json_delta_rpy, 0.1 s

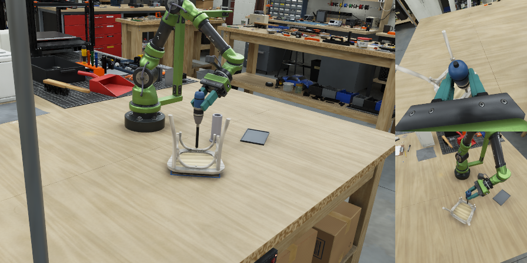R 357 -63 197, 0 -81 -59, -100 0 0, 35. Camera 1208 -1032 596, -62 70 -36, 73 68 6

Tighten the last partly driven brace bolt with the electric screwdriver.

{"arm": {"position": {"x": 0.1, "y": 0.1, "z": -0.7}, "grip": 0.27}}
